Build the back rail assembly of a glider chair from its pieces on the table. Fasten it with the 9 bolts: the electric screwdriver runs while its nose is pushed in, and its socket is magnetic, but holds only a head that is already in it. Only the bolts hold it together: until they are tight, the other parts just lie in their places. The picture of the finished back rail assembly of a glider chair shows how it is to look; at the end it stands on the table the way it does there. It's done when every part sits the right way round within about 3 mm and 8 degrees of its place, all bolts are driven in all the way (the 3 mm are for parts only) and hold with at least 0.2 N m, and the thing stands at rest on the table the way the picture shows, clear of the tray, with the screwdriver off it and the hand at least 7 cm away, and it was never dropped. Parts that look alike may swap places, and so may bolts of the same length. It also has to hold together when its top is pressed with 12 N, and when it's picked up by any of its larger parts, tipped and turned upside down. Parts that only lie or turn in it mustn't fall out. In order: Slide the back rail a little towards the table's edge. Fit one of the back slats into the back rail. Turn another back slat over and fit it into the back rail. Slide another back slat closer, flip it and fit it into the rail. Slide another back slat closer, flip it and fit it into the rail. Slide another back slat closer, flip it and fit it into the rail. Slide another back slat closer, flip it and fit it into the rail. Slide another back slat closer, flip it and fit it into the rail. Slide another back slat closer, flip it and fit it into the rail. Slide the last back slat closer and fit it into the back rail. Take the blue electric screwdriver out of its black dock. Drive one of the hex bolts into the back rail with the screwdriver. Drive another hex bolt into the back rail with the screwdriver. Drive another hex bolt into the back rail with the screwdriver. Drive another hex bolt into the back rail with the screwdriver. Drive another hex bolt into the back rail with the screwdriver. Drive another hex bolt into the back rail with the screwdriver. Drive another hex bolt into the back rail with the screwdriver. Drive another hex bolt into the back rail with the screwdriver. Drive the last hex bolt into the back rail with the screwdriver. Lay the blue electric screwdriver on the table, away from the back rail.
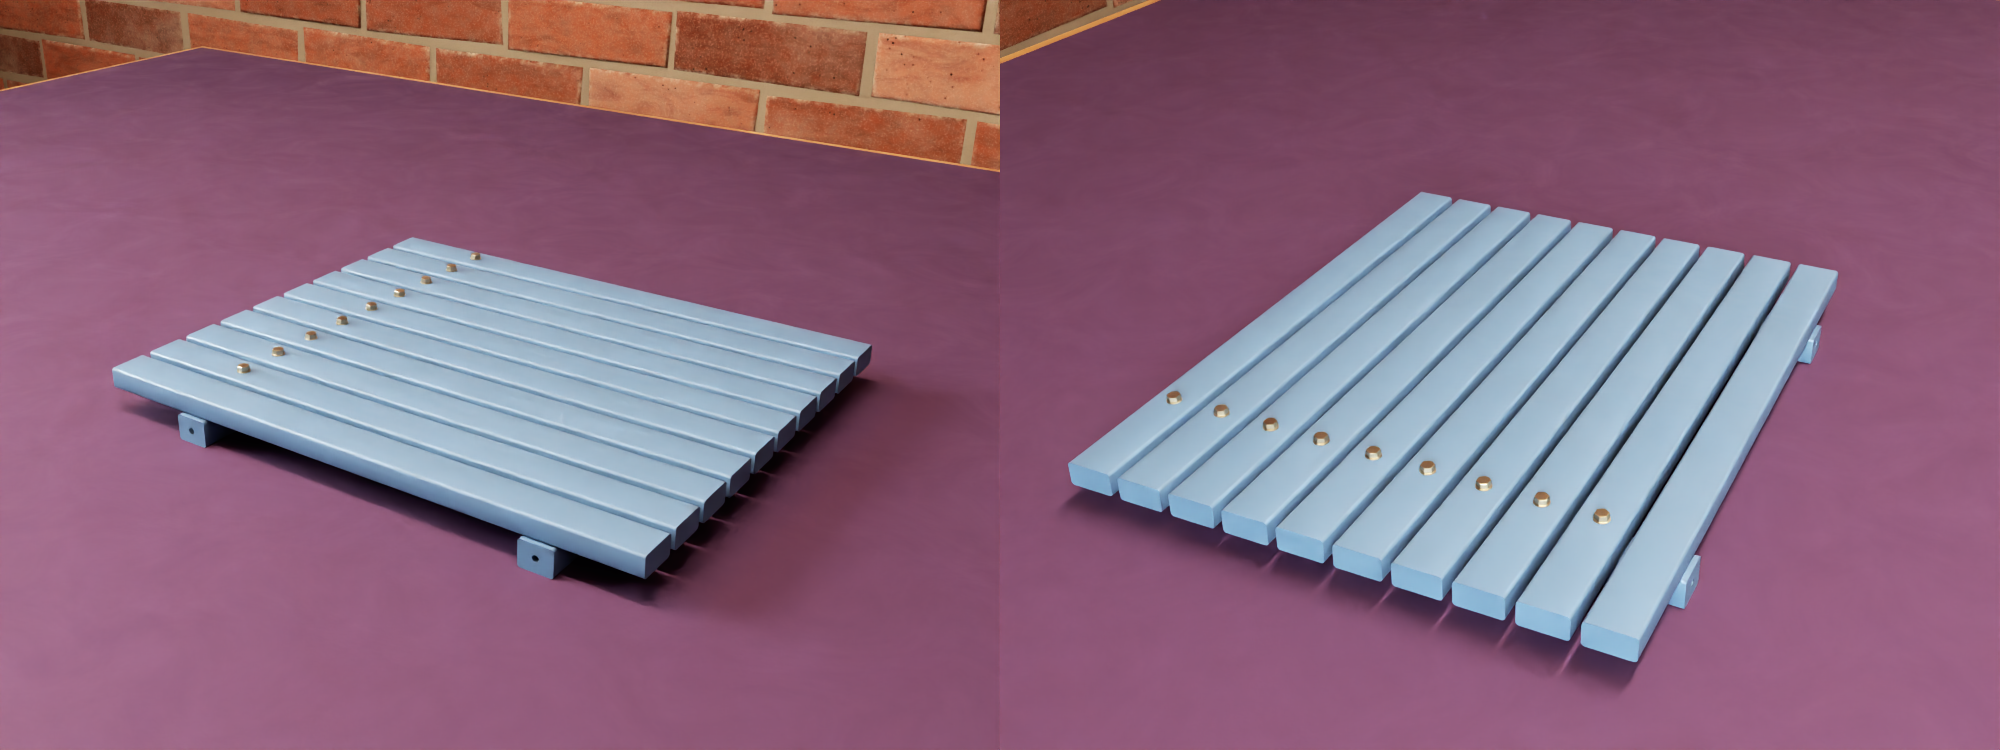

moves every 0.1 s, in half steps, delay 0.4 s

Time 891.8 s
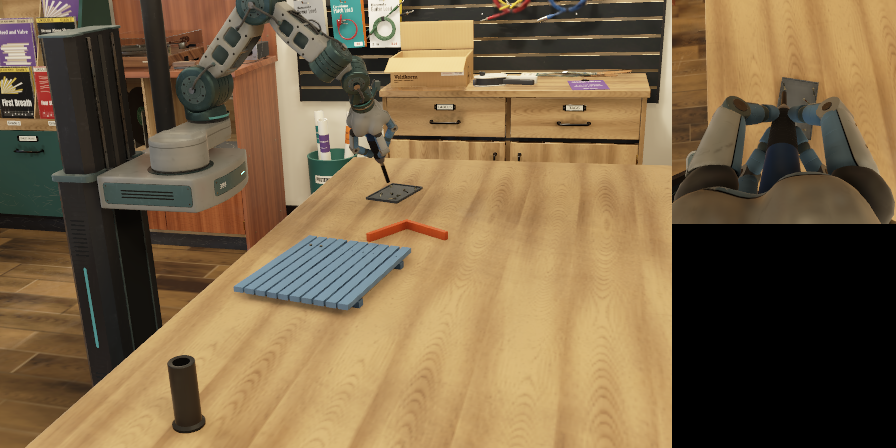C519 R519622767523579556542544421024t500478655i521500655m500522655r478500655e454524738

R492528482520500491500t499518490i471501482m494468479r535501477
R494522487515498493500t499518490i471501482m494467479r535501477e505554463
R493516492511498496500t499518491i471501482m494467479r535501477
R494512494508500498500t499518491i471501482m494467479r535501477
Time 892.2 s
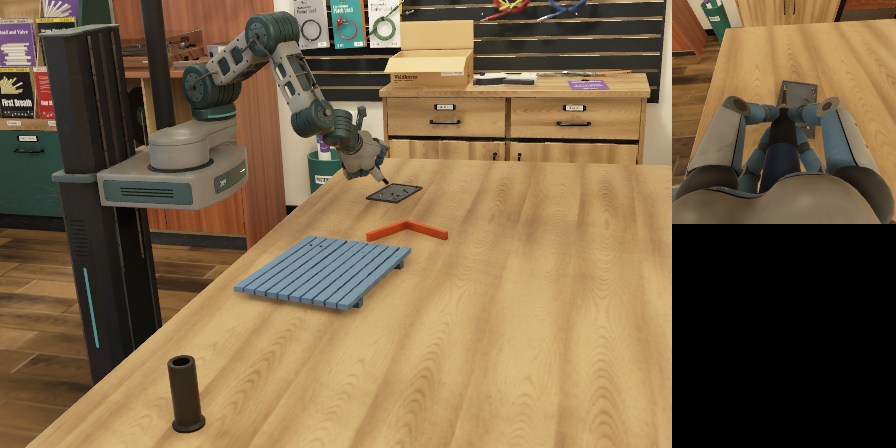C519 R515631758532554578550560437024t500478655i520500655m500522655r478500655e460541715

R498510494504502499500t499518491i471501482m494467479r535501477
R499504496501500497500t499518490i471501482m494467479r535501476
R499500498502500499500t499518490i471501482m494467479r535501476
Rt499518491i471501482m494467479r535501477
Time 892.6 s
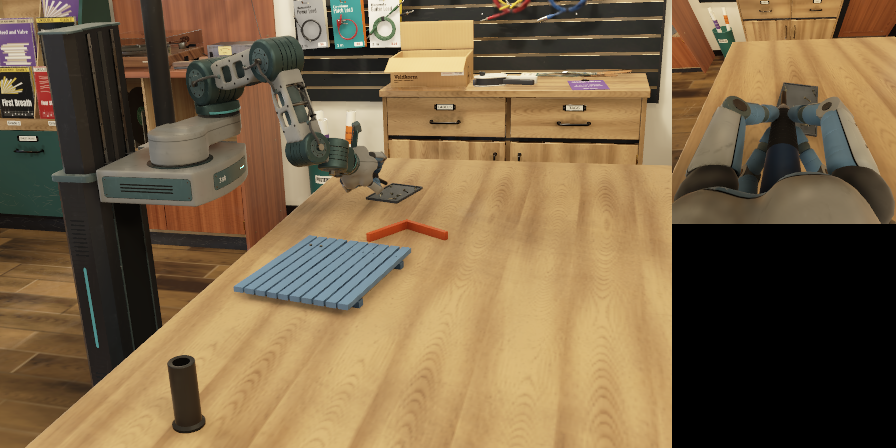C519 R513635755534542584554564446024t500478655i520500655m500522655r478500655e462552706

R500500500500500500500t499518491i471501482m494467479r534501477
Rt499518491i471501482m494467479r535501477
Rt499518490i471501482m494467478r535501476
R499496498t499518490i471501482m494467478r535501476
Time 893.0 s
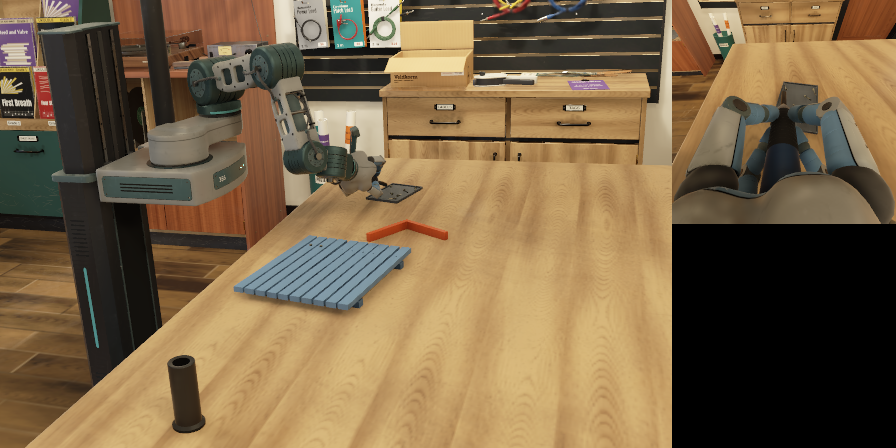C519 R513637754535540585555565447024t500478655i520500655m500522655r478500655e462555704

Rt499518491i471501482m494467479r535501477
Rt499518491i471501482m494467479r534501477
Rt499518491i471501482m494467479r535501477
Rt499518490i471501482m494467478r535501476
Rt499518490i471501482m494467478r535501476
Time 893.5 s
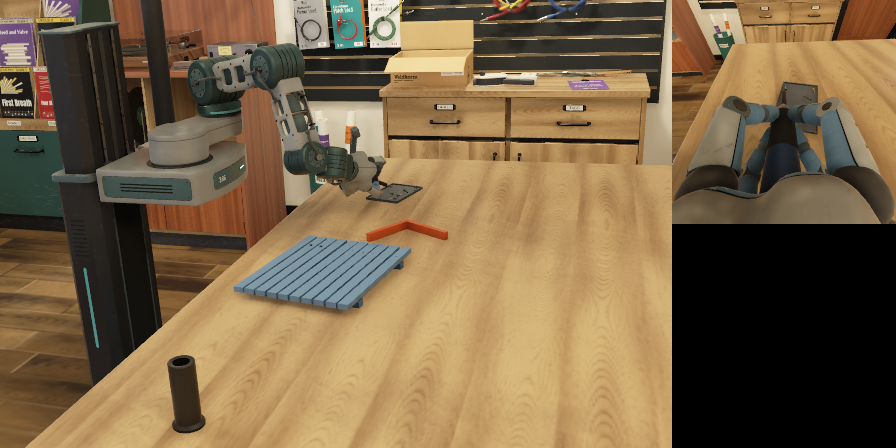C519 R513637754535540585555565447024t500478655i520500655m500522655r478500655e462555704

Rt499518491i471501482m494467479r535501477
Rt499518491i471501482m494467479r534501477
Rt499518491i471501482m494467479r535501477
Rt499518490i471501482m494467478r535501476
Rt499518490i471501482m494467478r535501476
R501500502t499518490i471501482m494467478r535501476
R505502509t499518491i471501482m494467479r534501477
R509506514t499518491i471501482m494467478r534501477
R509508516t499518491i471501482m494467478r535501476
R509508516t499518491i471501482m494467478r535501476
R508506512t499518491i471501482m494467478r535501476
R505504509t499518490i471501482m494467478r535501476
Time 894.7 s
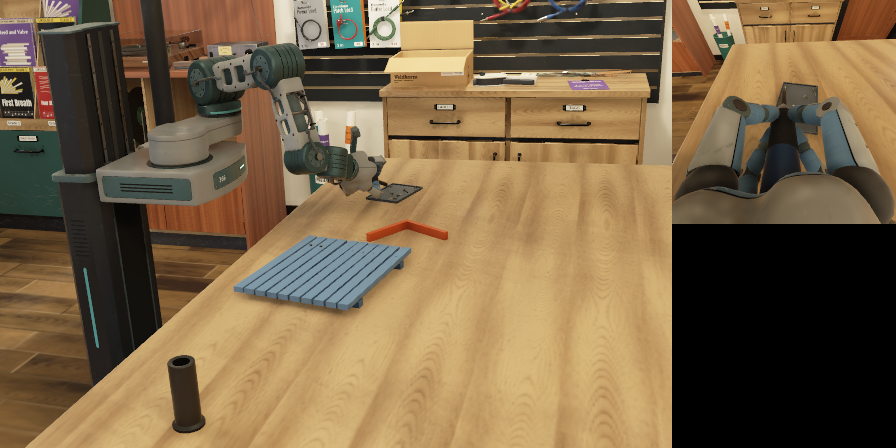C519 R513637755535540585555565447024t500478655i520500655m500522655r478500655e463555705

R502504506t499518490i471501482m494467478r535501476
R501504504t499518491i471501482m494467478r535501477
R501504504t499518491i471501482m494467478r535501477
R501504504t499518491i471502482m494467478r535501477
